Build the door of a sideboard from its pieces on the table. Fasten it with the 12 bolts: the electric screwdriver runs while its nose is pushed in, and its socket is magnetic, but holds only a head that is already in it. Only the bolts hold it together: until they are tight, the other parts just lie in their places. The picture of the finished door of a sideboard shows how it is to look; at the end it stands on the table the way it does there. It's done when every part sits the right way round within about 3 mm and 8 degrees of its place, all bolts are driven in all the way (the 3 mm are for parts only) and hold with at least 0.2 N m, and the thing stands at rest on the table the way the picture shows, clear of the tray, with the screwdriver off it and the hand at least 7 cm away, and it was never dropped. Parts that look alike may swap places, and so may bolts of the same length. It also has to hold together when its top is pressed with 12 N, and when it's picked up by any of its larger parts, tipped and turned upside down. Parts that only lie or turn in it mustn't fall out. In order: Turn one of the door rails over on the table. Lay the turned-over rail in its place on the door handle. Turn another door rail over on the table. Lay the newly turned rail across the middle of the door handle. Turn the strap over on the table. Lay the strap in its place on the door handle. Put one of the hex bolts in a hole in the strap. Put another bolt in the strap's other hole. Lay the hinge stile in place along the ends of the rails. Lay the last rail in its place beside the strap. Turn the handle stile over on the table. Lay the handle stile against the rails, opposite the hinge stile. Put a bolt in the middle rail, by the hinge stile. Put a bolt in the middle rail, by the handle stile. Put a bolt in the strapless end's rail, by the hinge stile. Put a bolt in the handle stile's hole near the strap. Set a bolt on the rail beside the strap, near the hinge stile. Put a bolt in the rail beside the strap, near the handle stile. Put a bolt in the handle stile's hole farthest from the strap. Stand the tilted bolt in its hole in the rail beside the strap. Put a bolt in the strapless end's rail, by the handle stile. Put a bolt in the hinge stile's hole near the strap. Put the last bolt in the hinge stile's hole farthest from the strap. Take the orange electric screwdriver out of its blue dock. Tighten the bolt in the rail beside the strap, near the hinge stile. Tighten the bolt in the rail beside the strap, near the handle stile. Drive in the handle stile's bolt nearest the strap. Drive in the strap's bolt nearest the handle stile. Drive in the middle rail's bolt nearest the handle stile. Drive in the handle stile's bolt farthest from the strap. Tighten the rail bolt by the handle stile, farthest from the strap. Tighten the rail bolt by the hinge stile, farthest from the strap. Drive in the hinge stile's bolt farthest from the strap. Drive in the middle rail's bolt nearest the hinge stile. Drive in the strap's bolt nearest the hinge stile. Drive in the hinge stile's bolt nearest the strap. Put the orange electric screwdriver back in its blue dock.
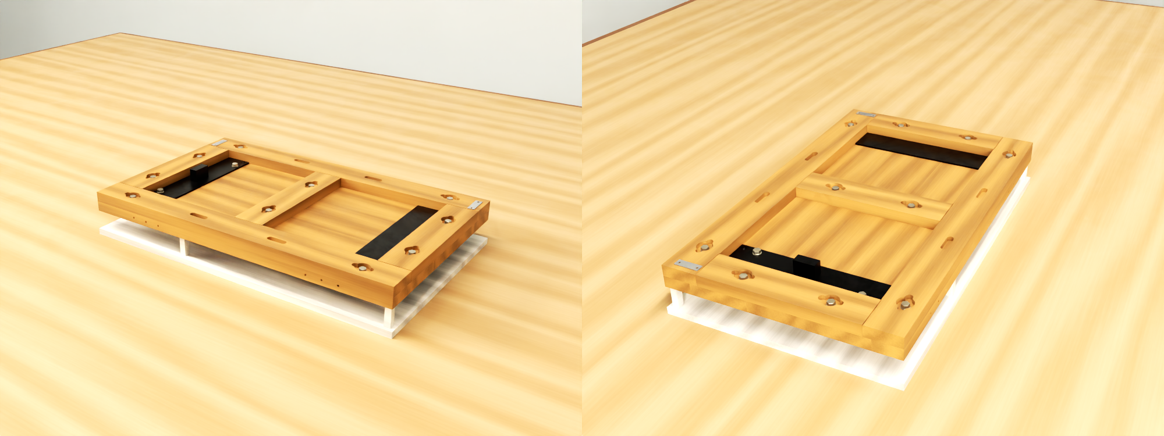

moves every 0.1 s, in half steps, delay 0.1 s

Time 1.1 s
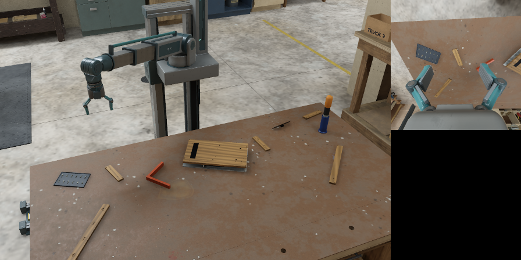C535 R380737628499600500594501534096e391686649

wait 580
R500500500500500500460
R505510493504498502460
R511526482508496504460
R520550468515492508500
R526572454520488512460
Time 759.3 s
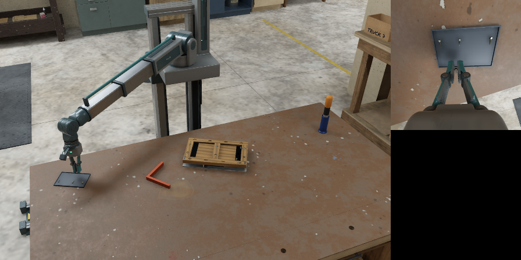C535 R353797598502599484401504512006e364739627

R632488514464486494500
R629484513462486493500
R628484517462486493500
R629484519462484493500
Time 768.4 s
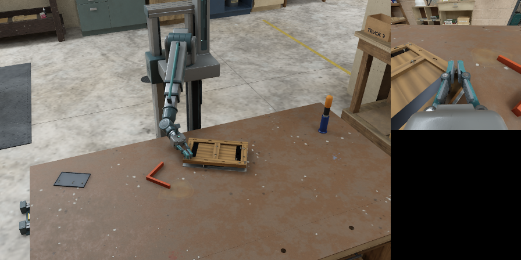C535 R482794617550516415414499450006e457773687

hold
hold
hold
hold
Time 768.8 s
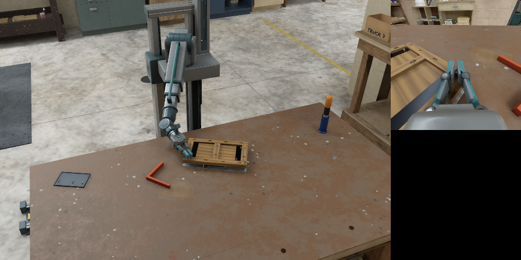C535 R482794617550516415414499450006e457773687

hold
R498502501
R498506501
R498508501
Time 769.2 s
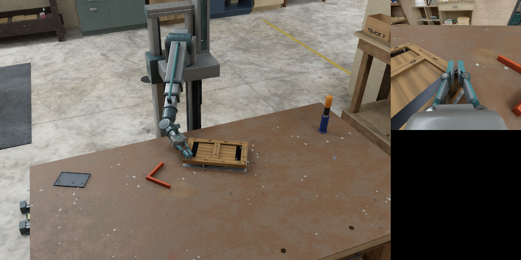C535 R482794617550516415414499450006e457774687

R498506501500500500507
hold
hold
hold
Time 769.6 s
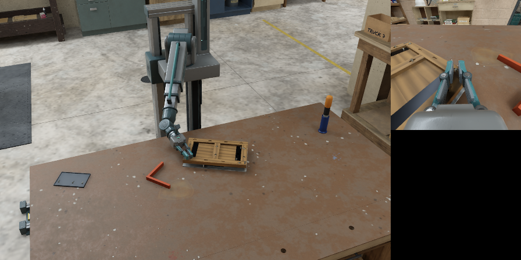C535 R482795617550516415414498450014e457774687

hold
R500490500
R500476500
R500464500
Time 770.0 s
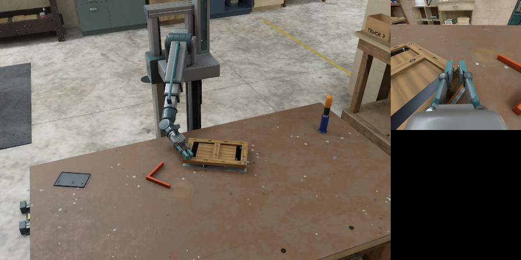C535 R482795617550516415414499450013e456774687

R500458500
R499466498
hold
hold
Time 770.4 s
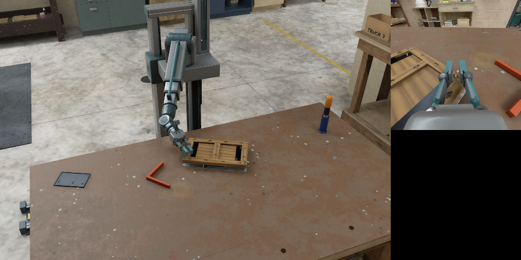C535 R482788617550516415414499450013e456768687

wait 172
R501498502
R504488502497496505500
R508478504495488512503
R515480503488480520500
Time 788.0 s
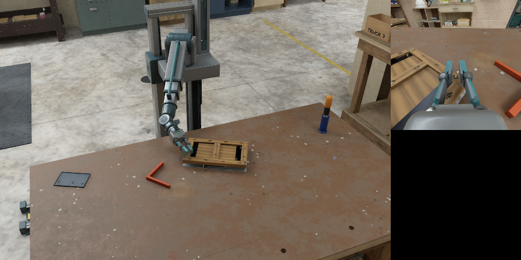C535 R482788617550516415414498449013e456768687

R520488504486474527497
R525498505482470531500
R524498506482470534500
R525500508480468532500
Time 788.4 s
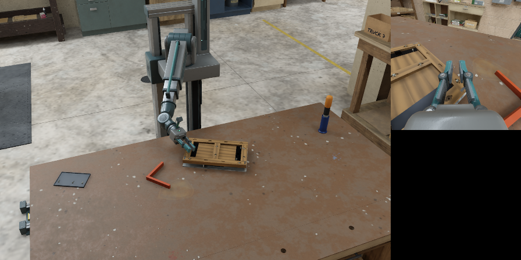C535 R485785618558518421423482439010e455765685

R528500508483468533500
R529502507483468533500
R531502505483468533500
R529500507480468532500
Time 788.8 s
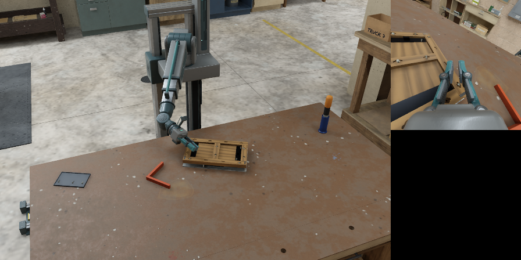C535 R490785619568522430440462429011e454763681

R529500507482468531500
R529500507481468530500
R529500507481468530500
R528500505481466530500
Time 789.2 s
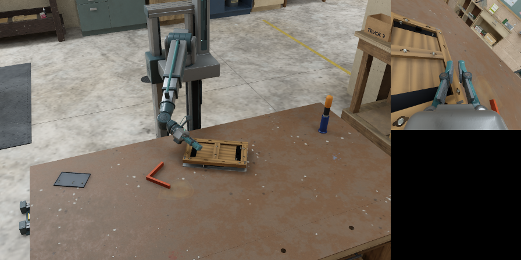C535 R494785621576528441463444426011e455761676

R528498508481466530500
R528500508481466530500
R529500509481466530500
R528500508481466530500
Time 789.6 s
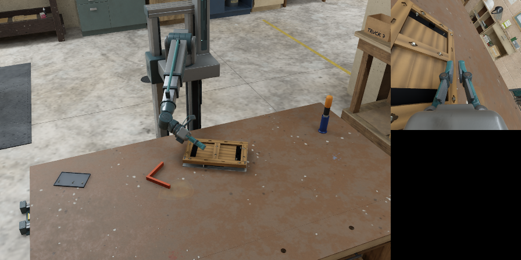C535 R499785622580536453488431428011e456757671

R525500508481464527500
R524500506481464527500
R524498506481464527500
R522498505481464527500
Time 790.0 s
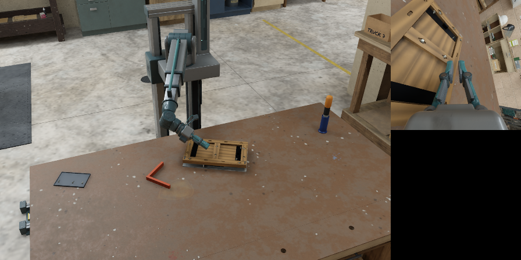C535 R503785623582545465514424437011e459753666

R522498505481464527500
R524500506482464526500
R526502506482464526500
R526500506481462524500
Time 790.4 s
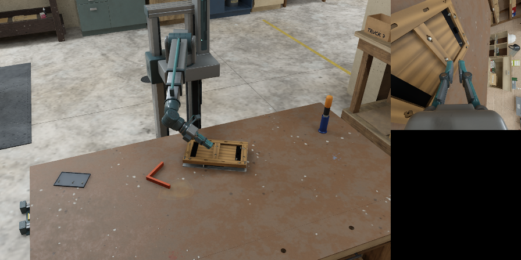C535 R507785624581554476539421452011e463749661

R526498506481462524500
R526500506481462524500
R526500506482462526500
R528500505484462524500
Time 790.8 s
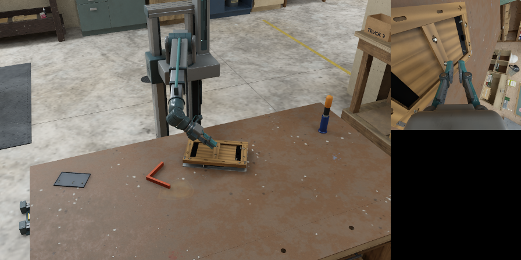C535 R512785625576563487558424471011e469744656

R528502508484460524500
R526500509483460523500
R526500509483460523500
R525500508485460523500
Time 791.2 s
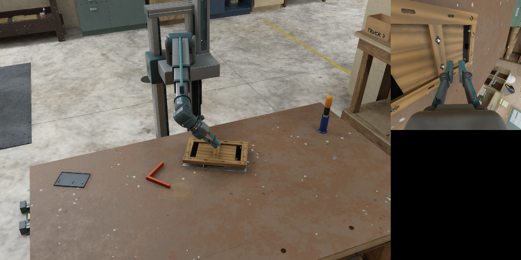C535 R516785626568573497573432494011e477740652

R526500506485460523500
R525498505485460523500
R526498506485460523500
R526502506488460523500
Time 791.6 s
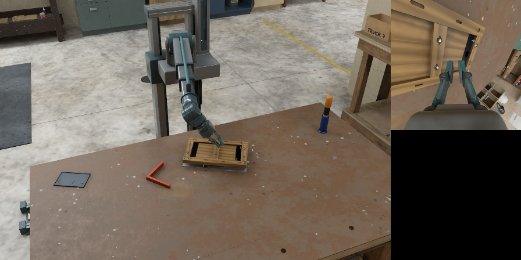C535 R521785627556583505580444521011e488735648

R528504508488460523500
R526502506488458523500
R528500508488458523500
R529500507490458522500
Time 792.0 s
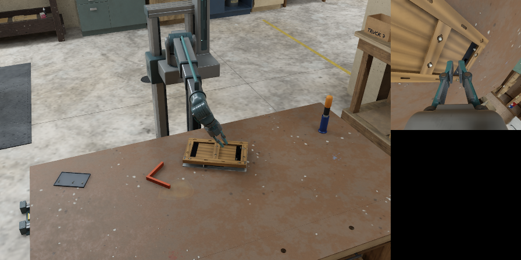C535 R525785628544589510580456541011e496732647

R529500507491458523500
R531498508491458523500
R528498508491460523500
R529498507491460523500
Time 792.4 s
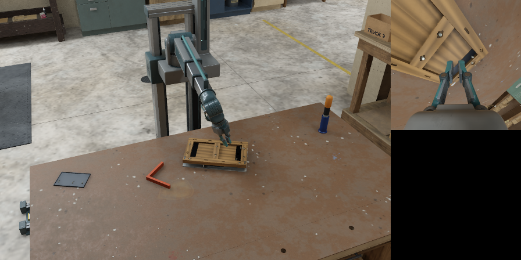C535 R530785629528595514572469562011e508730645

R528498505492460525500
R529498504492458525500
R531498505495458525500
R531500505495458525500
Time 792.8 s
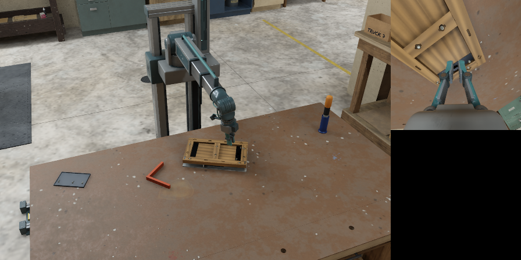C535 R535784630511598514558482579011e520727646

R529500507496460527500
R529500507496460527500
R529498507498460528500
R531498505499460527500
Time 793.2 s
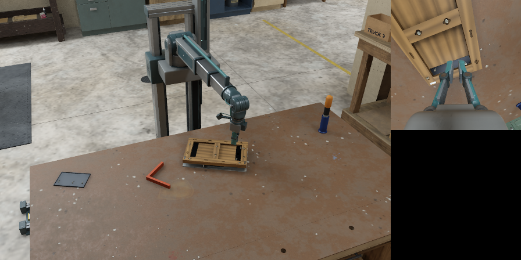C535 R541784631491599511537493593011e537727648

R531500505499460527500
R529506504499460527500
R528514505498462525500
R522528505498472520500
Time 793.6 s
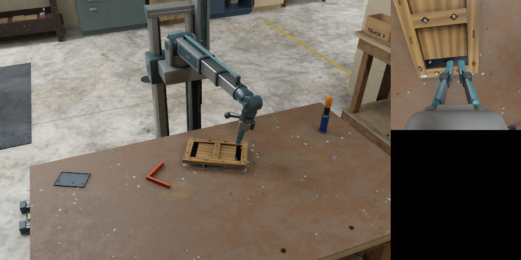C535 R545784632475597507518497598011e547728650

R515538505498482513500
R505532503
hold
hold
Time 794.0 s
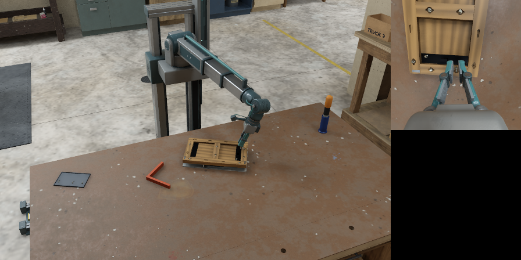C535 R548789633465594502505499600011e555734653

hold
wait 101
R503502500
R504508499500498500500
R507514499499494498500
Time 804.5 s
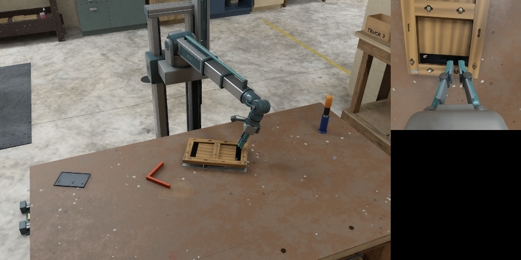C535 R549790633465594502504500600011e555735653

R506516500
R503514500
R501512502
R500512500
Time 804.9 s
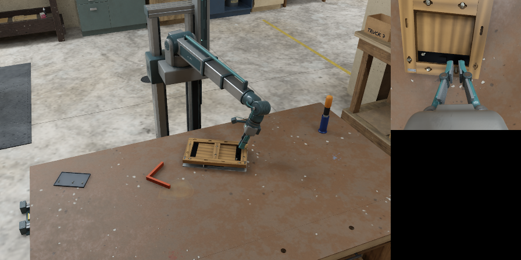C535 R549792633466594501502500600011e555737654

hold
hold
R500502500
hold
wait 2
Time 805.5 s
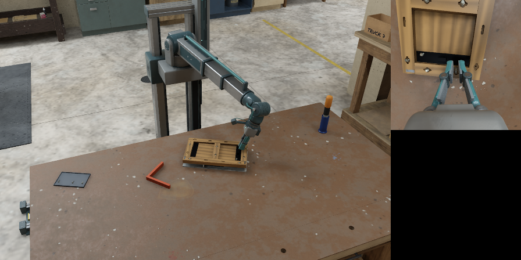C535 R549794633466594501502500600011e555738654

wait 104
R500500500500500500489
hold
hold
hold
hold
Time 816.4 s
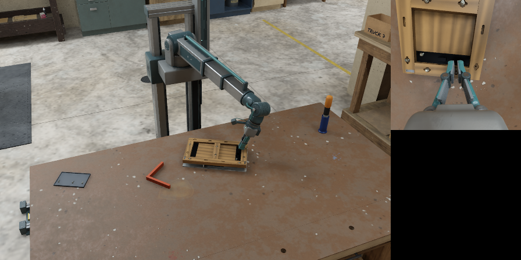C535 R549794633466594501502500600006e555738654

hold
hold
hold
hold
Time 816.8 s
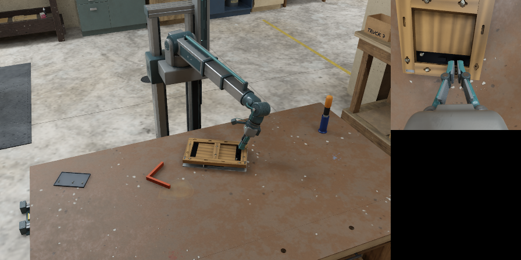C535 R549794633466594501502500600006e555738654

hold
hold
hold
hold
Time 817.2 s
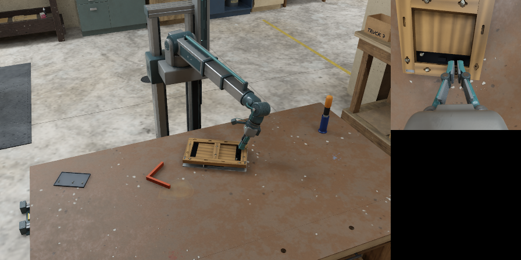C535 R549794633466594501502500600006e555738654

hold
hold
hold
hold
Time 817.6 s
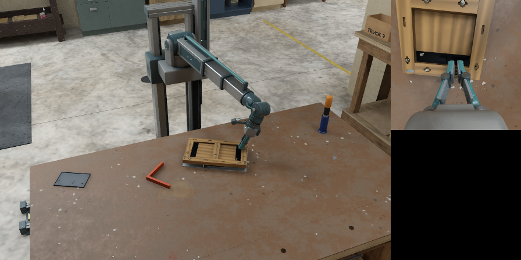C535 R549794633466594501502500600006e555738654

hold
hold
hold
hold
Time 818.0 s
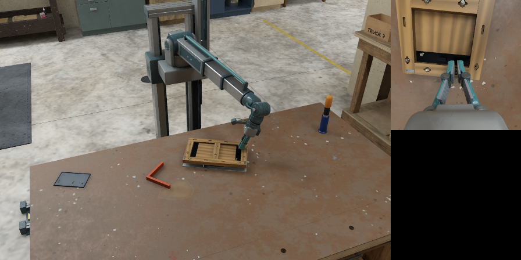C535 R549794633466594501502500600006e555738654

hold
hold
hold
hold
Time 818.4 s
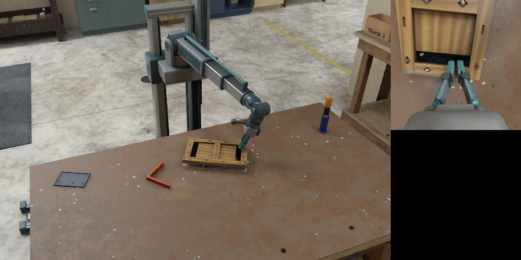C535 R549794633466594501502500600006e555738654

hold
hold
hold
hold
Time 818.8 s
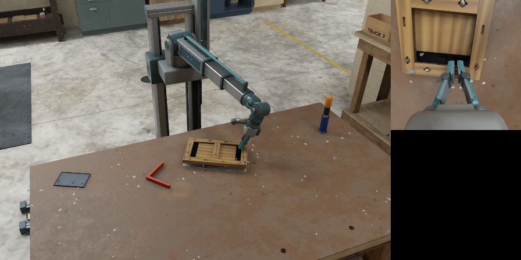C535 R549794633466594501502500600006e555738654

hold
hold
hold
hold
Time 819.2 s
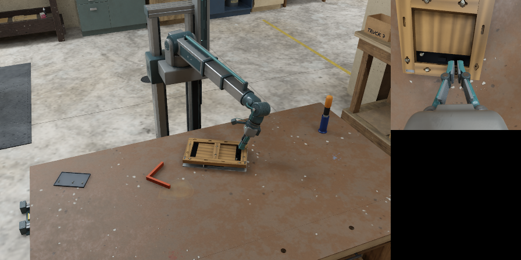C535 R549794633466594501502500600006e555738654

hold
hold
hold
hold
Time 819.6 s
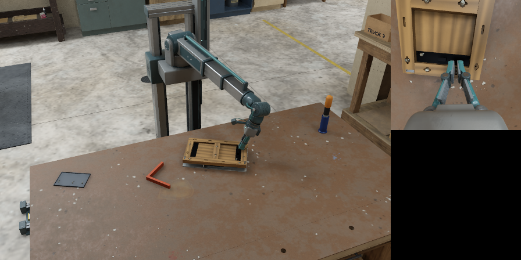C535 R549794633466594501502500600006e555738654

hold
hold
hold
hold
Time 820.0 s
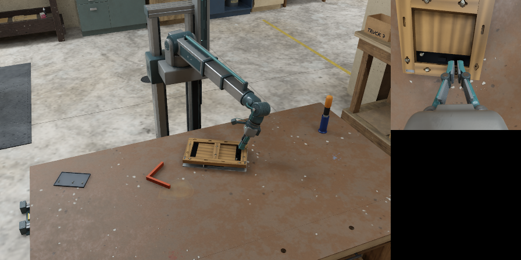C535 R549794633466594501502500600006e555738654

hold
hold
hold
hold
hold
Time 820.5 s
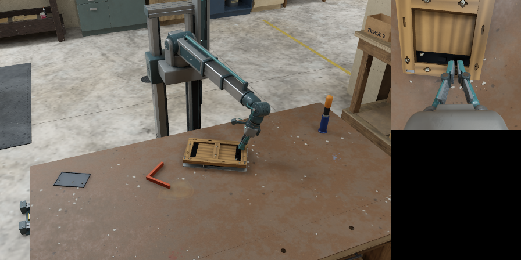C535 R549794633466594501502500600006e555738654

hold
hold
hold
hold
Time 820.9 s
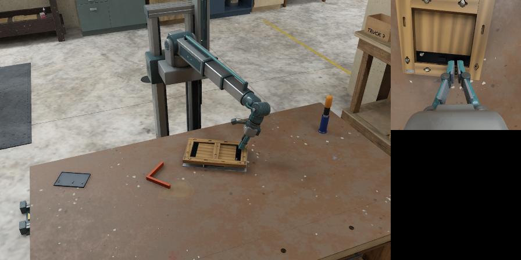C535 R549794633466594501502500600006e555738654

hold
hold
hold
hold
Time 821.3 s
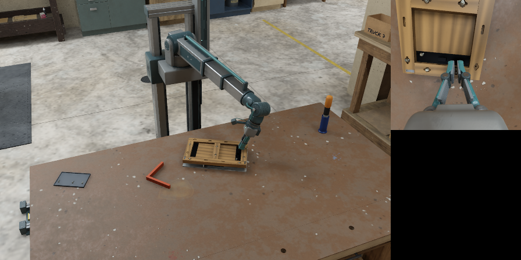C535 R549794633466594501502500600006e555738654

hold
hold
hold
hold
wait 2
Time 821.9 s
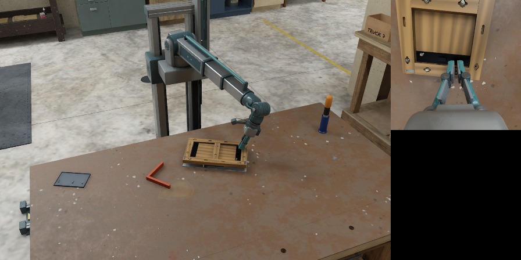C535 R549794633466594501502500600006e555738654

hold
hold
hold
hold
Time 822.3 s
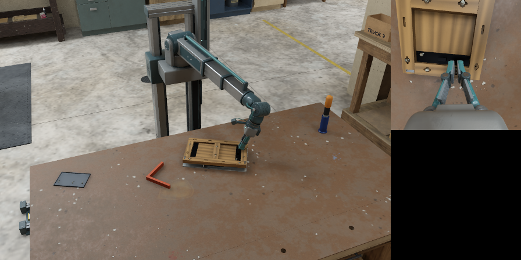C535 R549794633466594501502500600006e555738654

hold
hold
R500498500
R500480500498498501500
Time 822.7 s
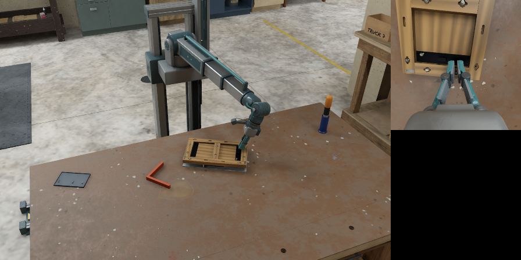C535 R549794633466594501502500600006e555738654

R498460501498498504500
R500456503496492514500
R503468503492484525500
R506484500490478535500
